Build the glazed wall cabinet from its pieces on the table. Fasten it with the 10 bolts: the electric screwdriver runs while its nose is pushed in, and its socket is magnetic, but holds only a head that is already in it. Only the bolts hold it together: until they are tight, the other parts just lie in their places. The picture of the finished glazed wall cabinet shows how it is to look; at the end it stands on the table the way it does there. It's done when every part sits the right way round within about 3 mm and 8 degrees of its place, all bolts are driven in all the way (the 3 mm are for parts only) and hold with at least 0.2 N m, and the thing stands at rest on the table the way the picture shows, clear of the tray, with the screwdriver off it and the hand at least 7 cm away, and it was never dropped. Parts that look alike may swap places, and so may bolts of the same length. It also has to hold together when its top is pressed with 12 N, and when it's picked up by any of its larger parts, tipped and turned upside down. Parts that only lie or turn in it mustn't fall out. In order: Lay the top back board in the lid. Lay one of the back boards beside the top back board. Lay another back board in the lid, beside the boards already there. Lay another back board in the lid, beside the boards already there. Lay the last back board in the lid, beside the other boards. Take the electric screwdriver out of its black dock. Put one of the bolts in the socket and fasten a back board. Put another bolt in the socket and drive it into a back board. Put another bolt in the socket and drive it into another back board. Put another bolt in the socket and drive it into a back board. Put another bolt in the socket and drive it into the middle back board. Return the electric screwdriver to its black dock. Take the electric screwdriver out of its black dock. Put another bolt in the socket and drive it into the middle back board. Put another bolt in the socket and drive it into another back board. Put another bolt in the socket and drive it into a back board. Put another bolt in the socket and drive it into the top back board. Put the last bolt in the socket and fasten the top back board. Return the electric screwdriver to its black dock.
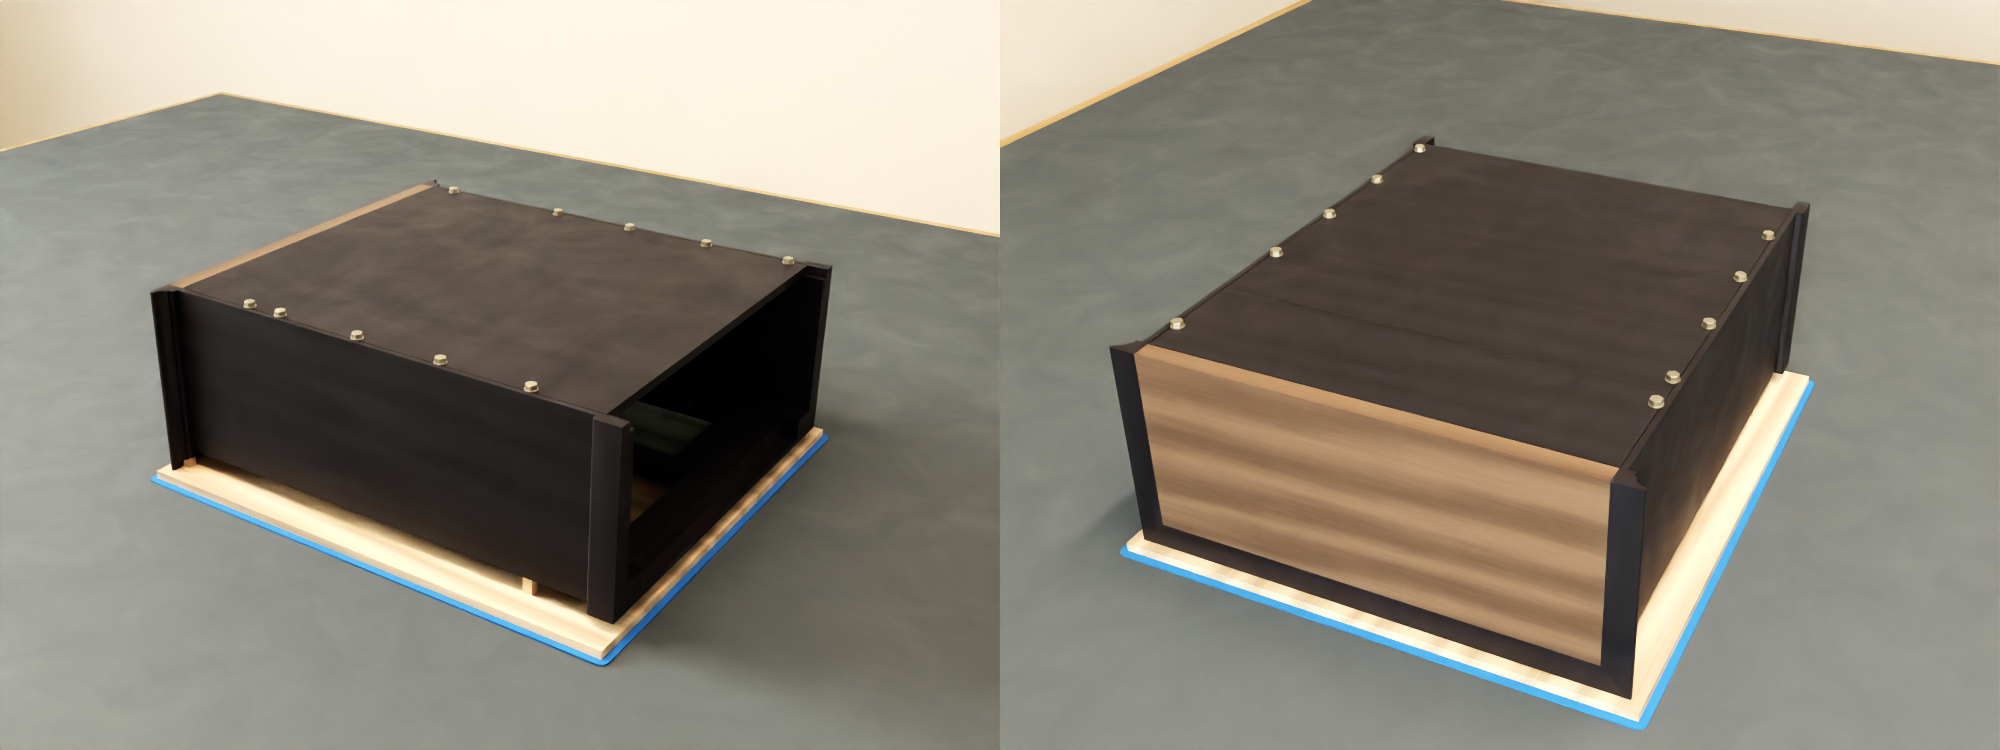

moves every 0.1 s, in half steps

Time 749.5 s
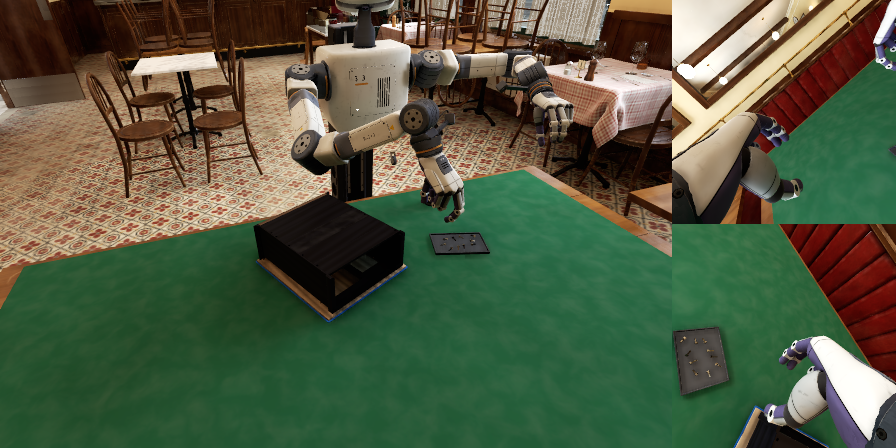C533 R555622453486598516566521428061t516509624i524585625m506584625r490540566l479539560e481604500 L639602504502587450497550587057t515490624i524417625m506417625r490460566l479461560e660580629

hold
hold
hold
hold
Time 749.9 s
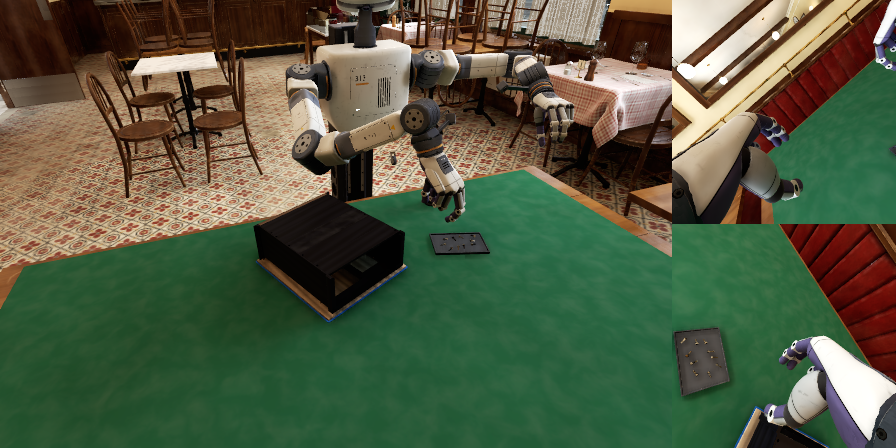C533 R556622453486598516566521428061t516509624i524585625m506584625r490540566l479539560e481604500 L640602504502587450497550587057t515490624i524417625m506417625r490460566l479461560e660580629

hold
hold
hold
hold
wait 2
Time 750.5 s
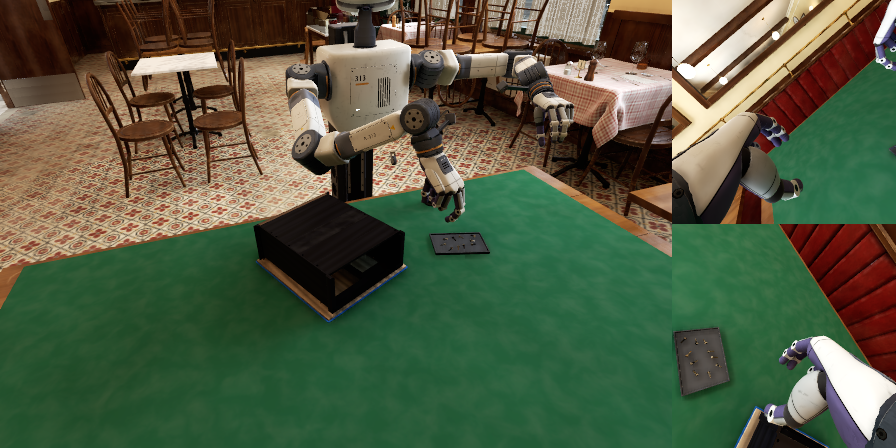C533 R556622453486598516566521428061t516509624i524585625m506584625r490540566l479539560e481604500 L640602504502587450497550587057t515490624i524417625m506417625r490460566l479461560e660580629

Re493490496
Re478472489
Re467454484
Re465448483
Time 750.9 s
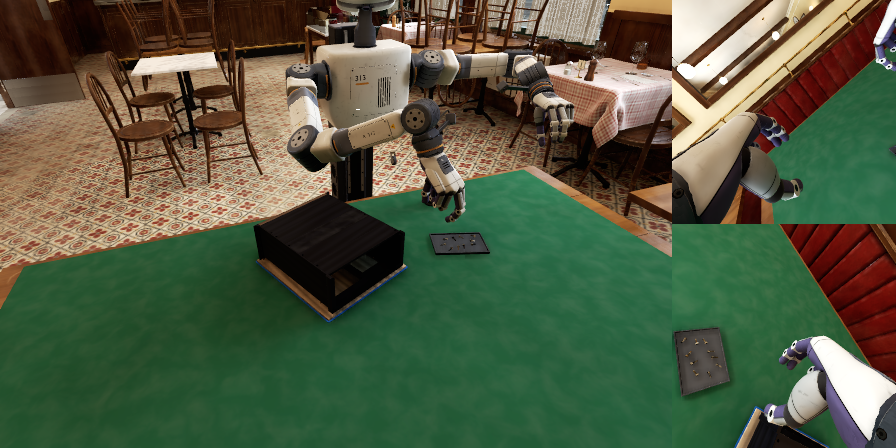C533 R556622453486598516566521428061t516509624i524585625m506584625r490540566l479539560e478599498 L640602504502587450497550587057t515490624i524417625m506417625r490460566l479461560e660580629

Re471446485
Re474444488
Re476440490
Re479440494
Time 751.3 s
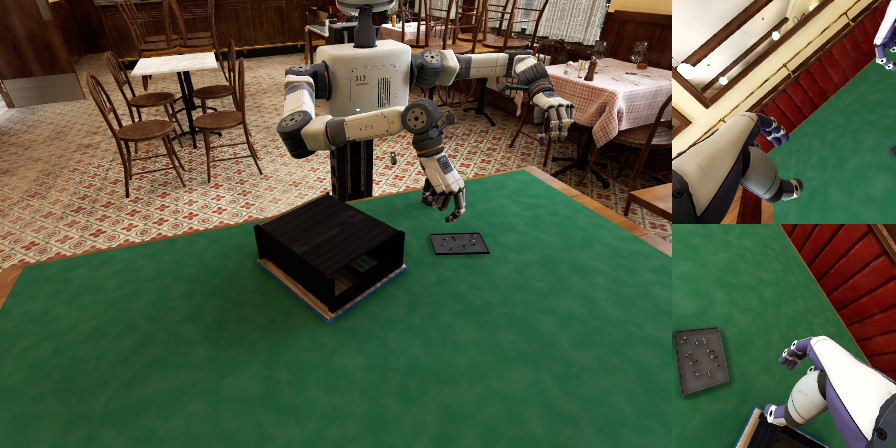C533 R556622453486598516566521428061t516509624i524585625m506584625r490540566l479539560e472587495 L640602504502587450497550587057t515490624i524417625m506417625r490460566l479461560e660580629

Re485440495
Re488438498
R500500500e492438500 Le500504500
hold
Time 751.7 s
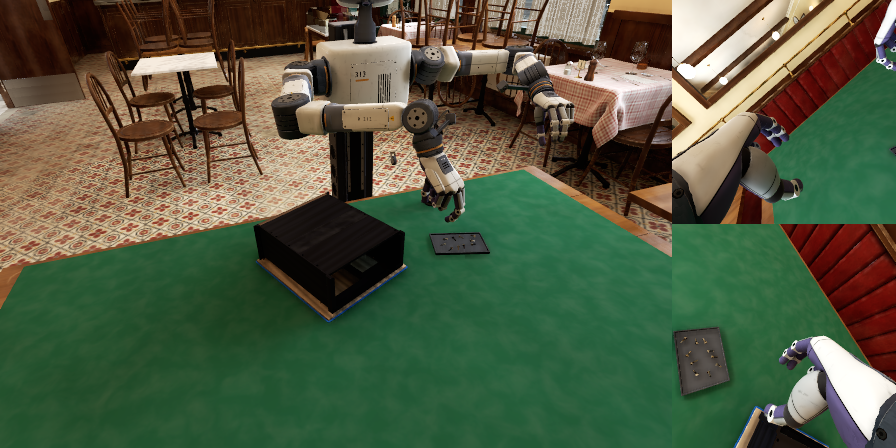C533 R556622453486598516566521428061t516509624i524585625m506584625r490540566l479539560e470575495 L640602504502586450497550586057t515490624i524417625m506417625r490460566l479461560e660577629

Re498482501
hold
hold
hold
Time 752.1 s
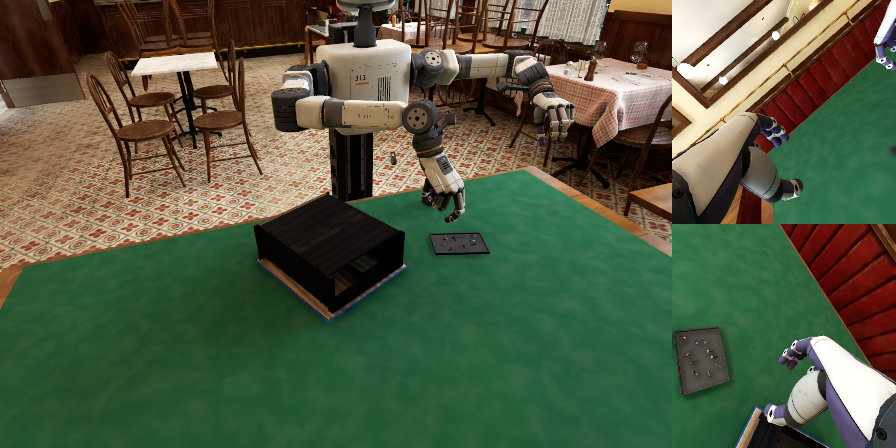C533 R556622453486598516566521428061t516509624i524585625m506584625r490540566l479539560e470572495 L640602504502587450497550587057t515490624i524417625m506417625r490460566l479461560e660580629

R500500500
hold
hold
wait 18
R503496511500498500500t499506500i500495500m500495500
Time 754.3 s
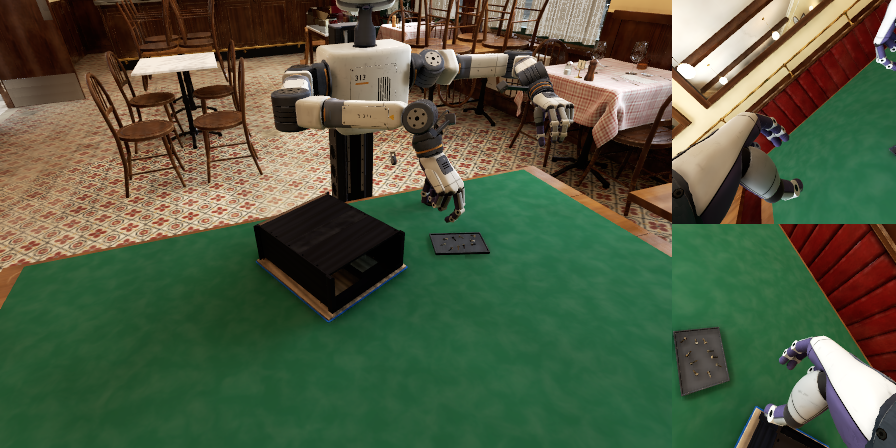C533 R556622453486598516566521428061t515509624i524585625m506584625r490540566l479539560e470573495 L640602504502587450497550587057t515490624i524417625m506417625r490460566l479461560e660580629

R507490531498494499500
R512482556497488497500t500506500i500495500
R515476576497484497500t500504500i500495500m500496500
R517472589497480497500t501507500l500500499
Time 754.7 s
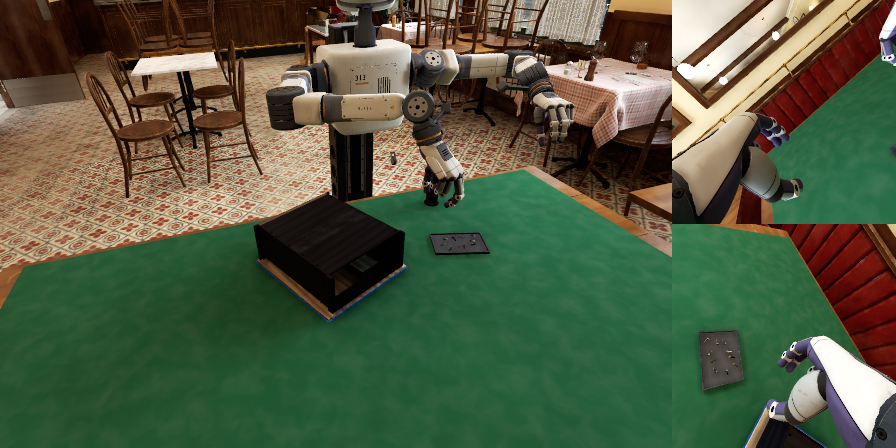C533 R558618465487598513572519433048t515516624i524578625m506578625r490540566l479539560e467571495 L640602504502587450497550587057t515490624i524417625m506417625r490460566l479461560e660580629

R520468598497478497500t501517498i499492499m500492499r500500497l500500498e487480502
R521466603497478495500t502527494i499487498m500487497l500500497
R521464603497478495500t499496500i500501500m500500501r500500501l500500501
R523466603497478495500r500500502
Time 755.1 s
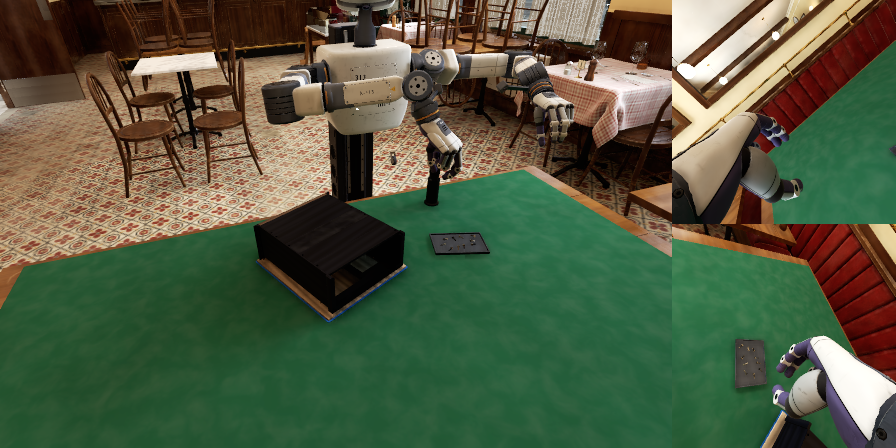C533 R562611485488599508582514445027t516529622i523571625m506571624r490540565l479539558e465568495 L640602504502587450497550587057t515490624i524417625m506417625r490460566l479461560e660580629

R527466604497478495500t499483503l500500502e514478502
R527468604499478496500t500493501m500503500
R527468602499478496500
R525468604499478496500
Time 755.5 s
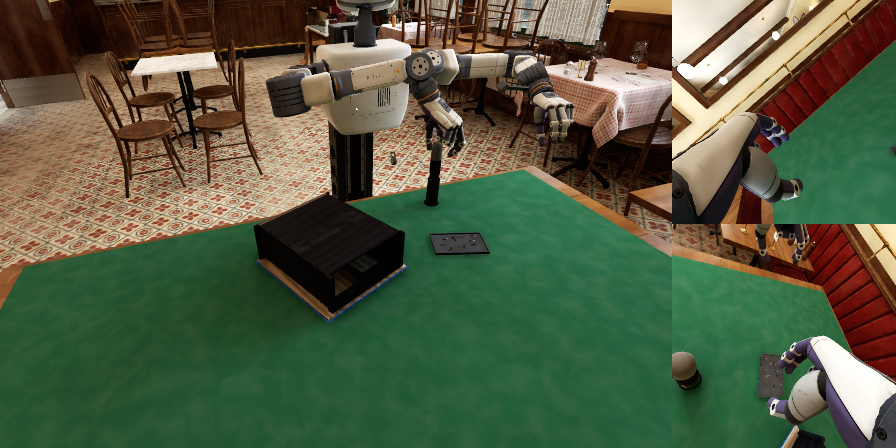C533 R567606503490599505589511456044t515518624i523576625m506576625r490540566l479539559e468564496 L640602504502587450497550587057t515490624i524417625m506417625r490460566l479461560e660580629

R524470608498478493500e532476506
R521474609500478494500
R522480607500478494500
R521492596499480496500
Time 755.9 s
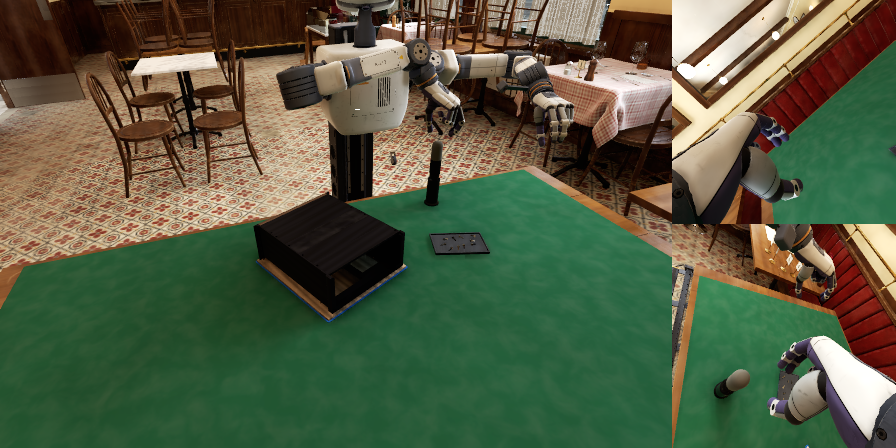C533 R571600525494600503595507470044t515517624i523576625m506576625r490540566l479539559e475560497 L640602504502587450497550587057t515490624i524417625m506417625r490460566l479461560e660580629

R517508581499482496500
R510524555501488498500
R503534526501494498500
R500530506
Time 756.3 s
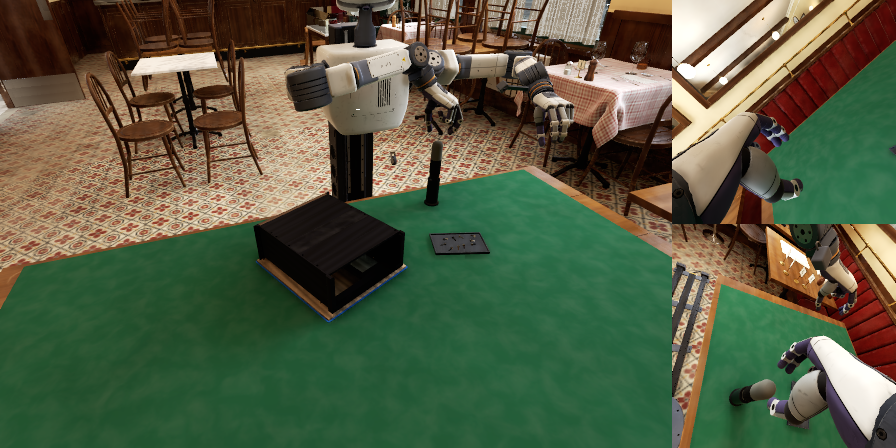C533 R574605537496600501598505478044t515517624i523576625m506576625r490540566l479539559e481561497 L640602504502587450497550587057t515490624i524417625m506417625r490460566l479461560e660580629

R498518499
hold
hold
hold
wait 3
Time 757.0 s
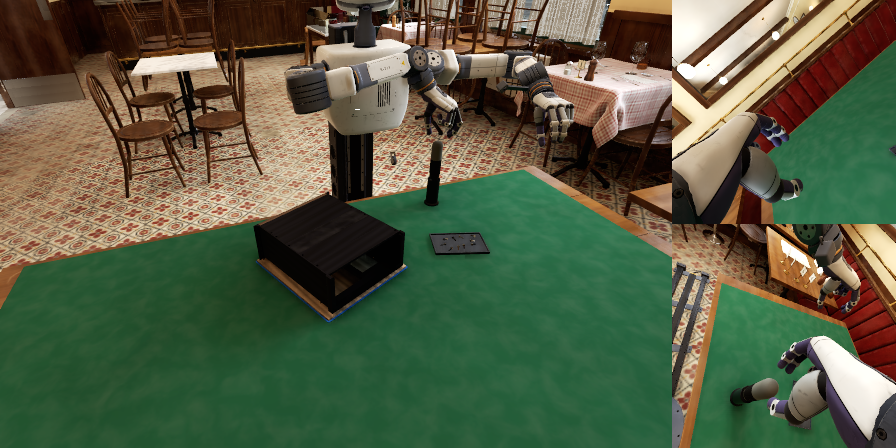C533 R574606537496600502598504478044t515517624i523576625m506576625r490540566l479539559e481562497 L640602504502587450497550587057t515490624i524417625m506417625r490460566l479461560e660580629

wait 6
R502504501
R502520501
R504540499e504514499
R504554499
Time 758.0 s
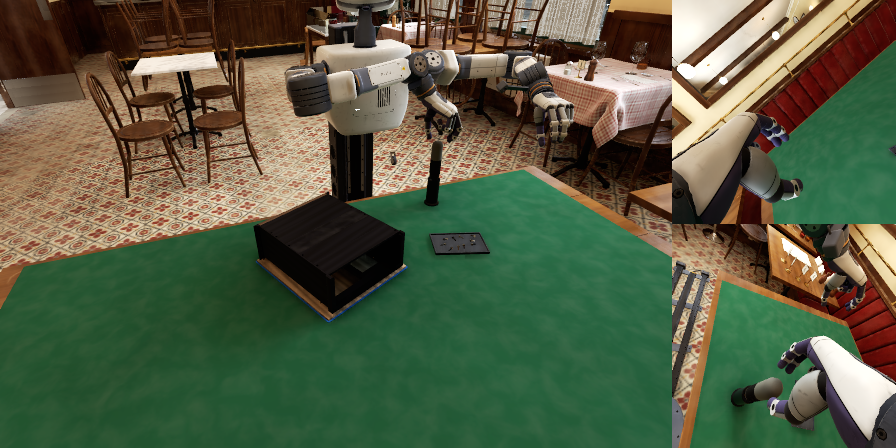C533 R574611537496600502598505478044t515517624i523576625m506576625r490540566l479539559e481564497 L640602504502587450497550587057t515490624i524417625m506417625r490460566l479461560e660581629

R502558501
R499558502
R499560502
R500560500
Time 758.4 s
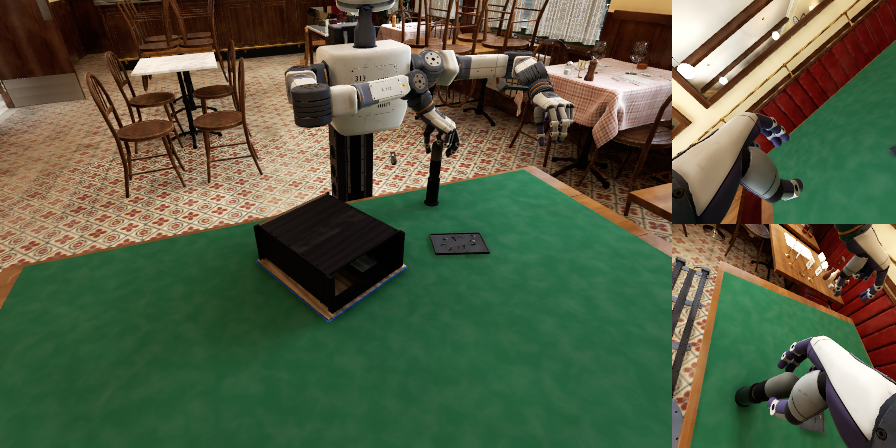C533 R574623537496600502598505478044t515517624i523576625m506576625r490540566l479539559e482571496 L640602504502587450497550587057t515490624i524417625m506417625r490460566l479461560e660581629

R500560500
R500552500
R502538501
R502520501
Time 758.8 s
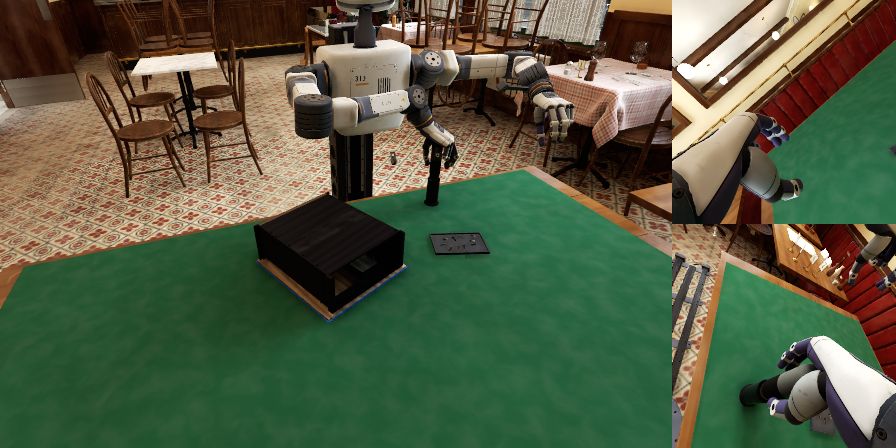C533 R575632537496600502598504478044t515517624i523576625m506576625r490540566l479539559e483578496 L640602504502587450497550587057t515490624i524417625m506417625r490460566l479461560e660581629

hold
hold
hold
Rr500500501
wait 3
R498502499
R498504499
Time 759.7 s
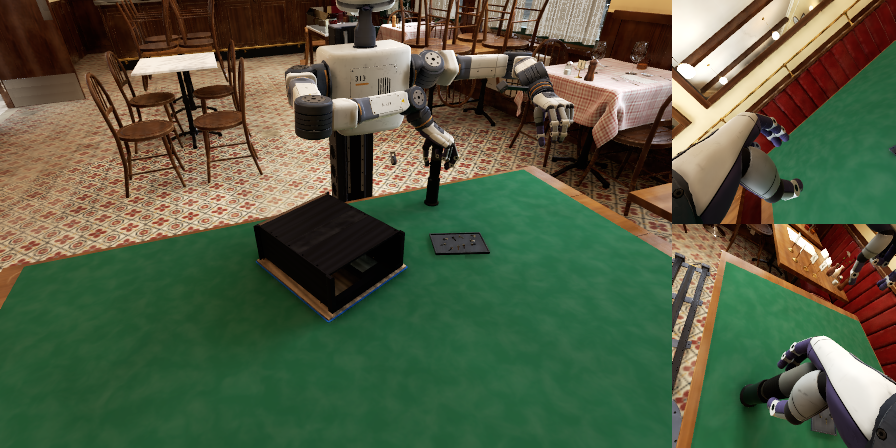C533 R574633537496600502598504478044t515517624i523576625m506576625r490540566l479539559e483578496 L640602504502587450497550587057t515490624i524417625m506417625r490460566l479461560e660581629

R498506499
R500508500
R500508500r499500500
R498508499t500500501e502496501
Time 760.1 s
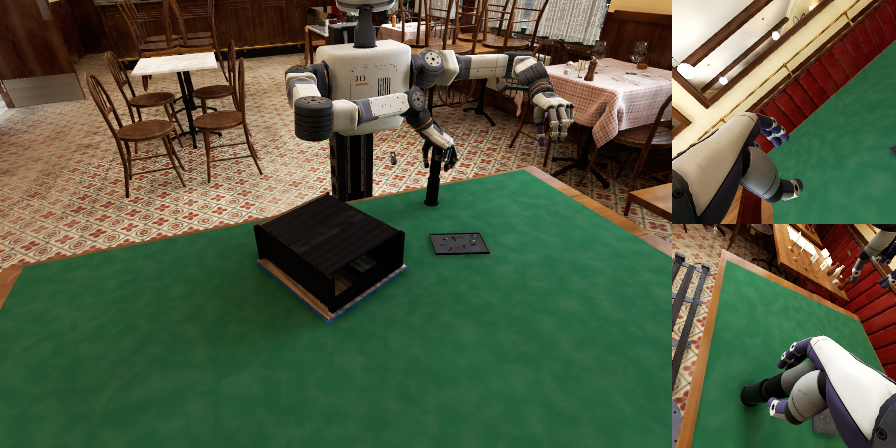C533 R574634537496600502598504478044t515517624i523576625m506576625r490540566l479539559e482579496 L640602504502587450497550587057t515490624i524417625m506417625r490460566l479461560e660581629

R498508499
R500500500
Rr501500500
R501500498
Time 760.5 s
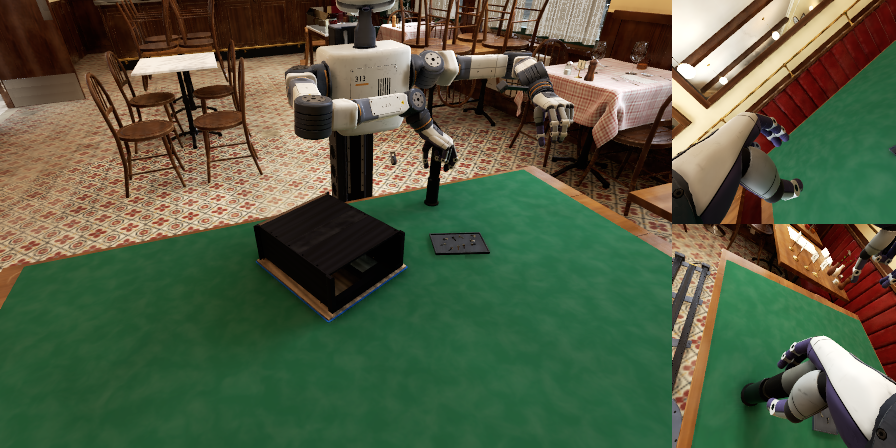C533 R574634537496600502598504478045t515517625i523576625m506576625r490540566l479539559e482578496 L640602504502587450497550587057t515490624i524417625m506417625r490460566l479461560e660581629

hold
Rt500501499
hold
hold
Rr500500499
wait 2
Rt500502500i500499500m500499500
Rt501512499i500495500m500495499r500500499l500500499
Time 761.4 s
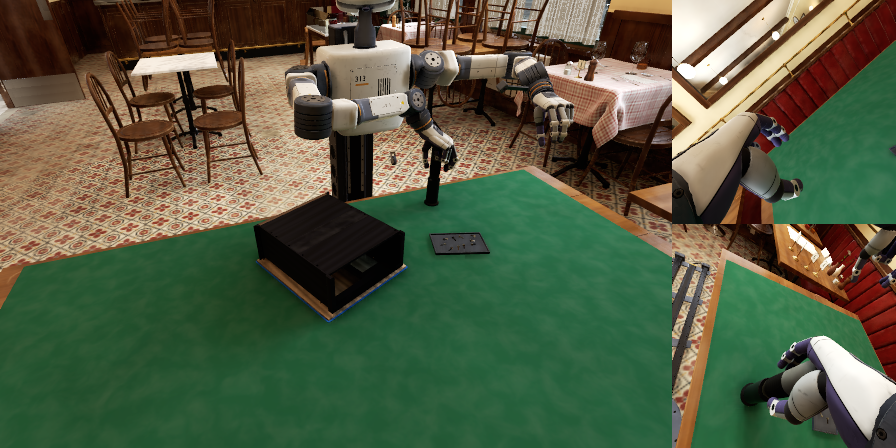C533 R574634537496600502598504478044t515518624i523576625m506576625r490540566l479539559e482578496 L640602504502587450497550587057t515490624i524417625m506417625r490460566l479461560e660581629

Rt502523495i499489498m500489497r500500497l500500497
Rt502529492i499486497m500487496l501500497
Rt499498500i500502500m500502501r500500501l500500501
Rt499496501i501507502l500500502
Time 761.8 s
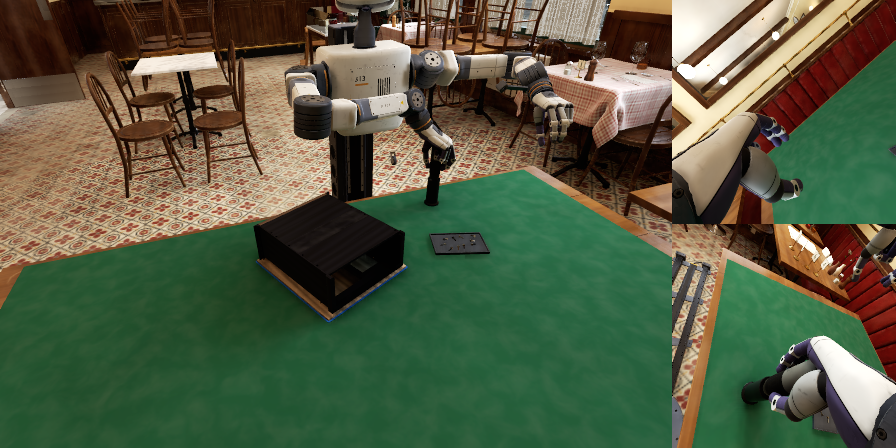C533 R574634537495600502598505478029t516524624i523567624m506568623r490540564l479539557e482578496 L639602504502587450497550587057t515490624i524417625m506417625r490460566l479461560e660581629

Rt499495501i501508502m500507503r500500503
R500502500i501503501m500502501r500500502l500500501
Ri500499500
R498502499i500499500
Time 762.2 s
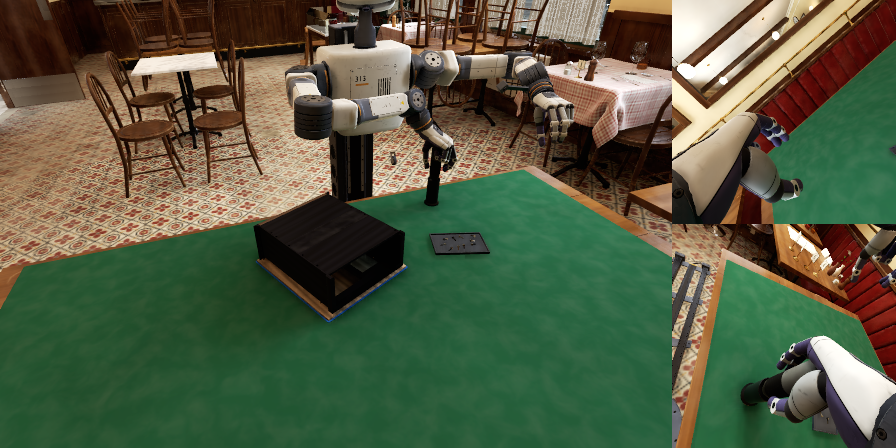C533 R574634537496600502598504478040t515519625i524574626m506574626r490540567l479539559e482578496 L640602504502587450497550587057t515490624i524417625m506417625r490460566l479461560e660581629

Rt500501500
Rt500502500r499500501
hold
Rr499500500
Rt500502500r500500499
Rt500502499e499570504
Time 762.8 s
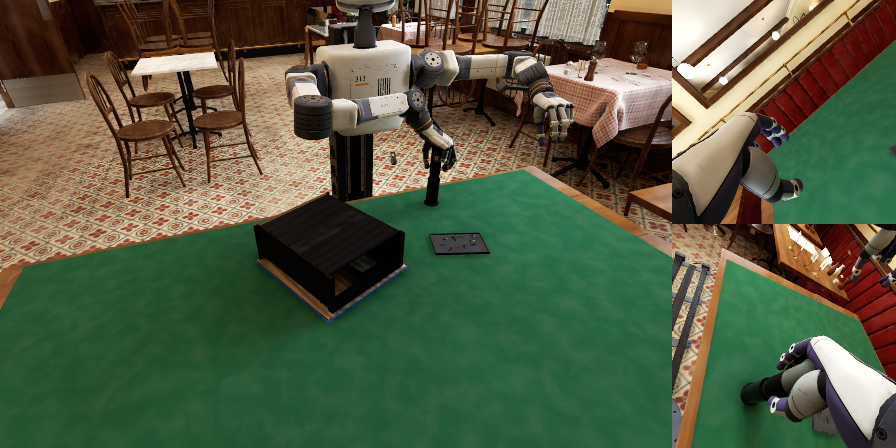C533 R574634537496600502598504478039t515520625i524573626m506573626r489540567l479539560e482578496 L640602504502587450497550587057t515490624i524417625m506417625r490460566l479461560e660581629

hold
R500502500500502500500
Ri500494500m500495500
Rt500499500
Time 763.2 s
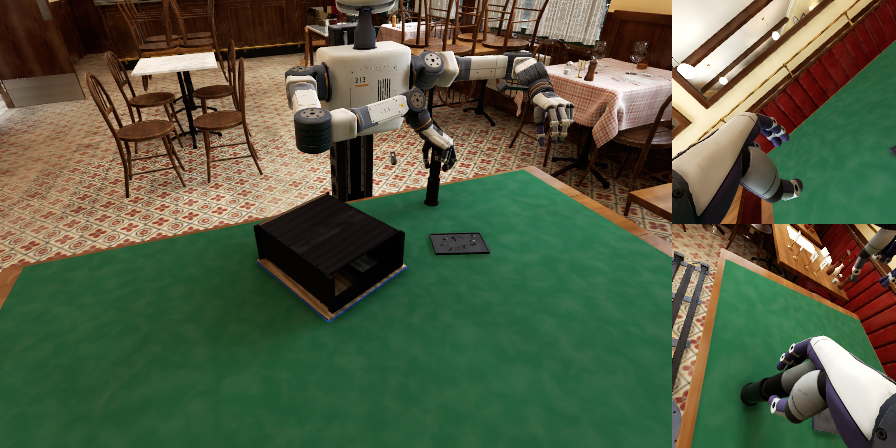C533 R574634537496600502597504478038t515521624i524573626m506573626r490540567l479539559e482587496 L640602504502587450497550587057t515490624i524417625m506417625r490460566l479461560e660582629

Ri500494500m500494500
Ri500494500m500494500
Ri500494500m500494500
Ri500494500m500497500
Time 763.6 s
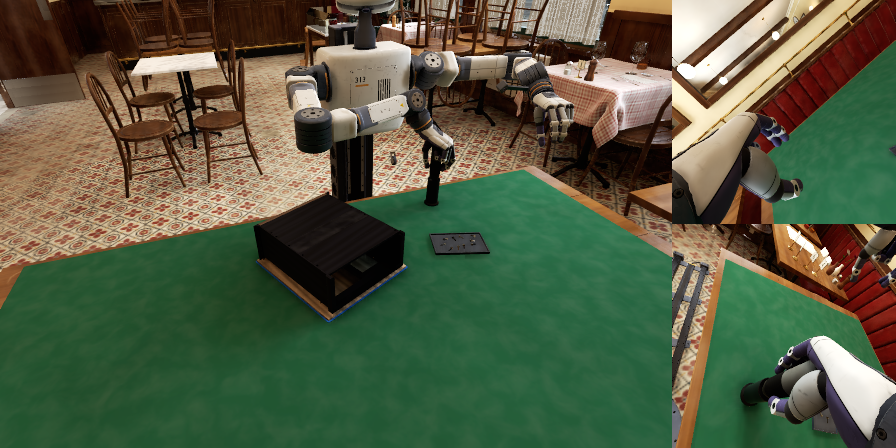C533 R574634537496600501597504478031t515519624i524564626m506566626r490540567l479539559e482587496 L640602504502587450497550587057t515490624i524417625m506417625r490460566l479461560e660582629

Rt501504500i499497499m500497499
R498502499t501514498i499494498m500493497r500500497l500500498
Rt502522495i498490496m499489495
Rt502524494i498488496m499488495l501500497
Rt502524493i498486495m499486494r500500497
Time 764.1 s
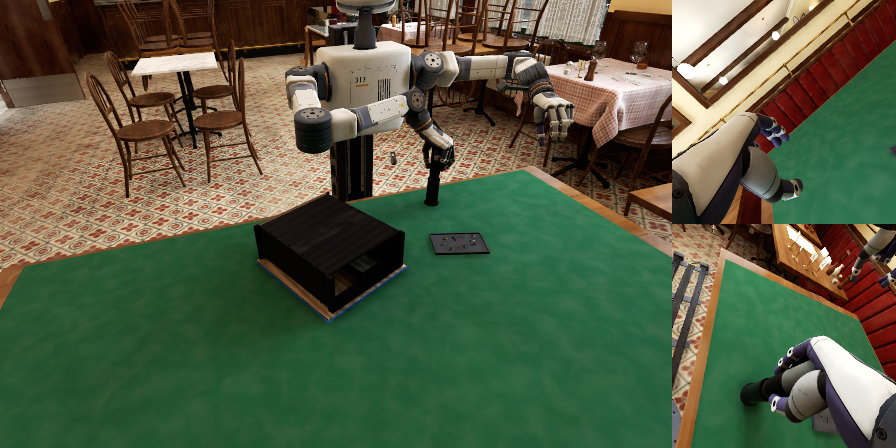C533 R574634537496600501597504478027t515522624i524563625m506565625r490540564l479539557e482587496 L640602504502587450497550587057t515490624i524417625m506417625r490460566l479461560e660582629

Rl501501497
Rr500500497
Rr500500497l500500498
Rl500500498
Rr500501497l500500498
Rl500501498
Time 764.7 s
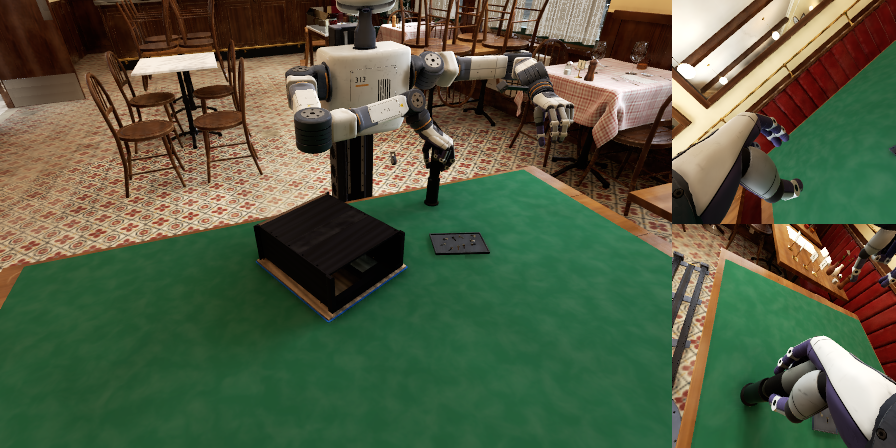C533 R574634537496600501597504478026t515523624i525562625m506565625r490540559l479540553e482587496 L640602504502587450497550587057t515490624i524417625m506417625r490460566l479461560e660582629

Rr500501498
Rr500501498l500501499
Rl500501499
hold
Rr500501499
hold
Rr500501499
Rr500501499 Lt500502501i499496501m500505499
Lt500509501i497489501m499518489
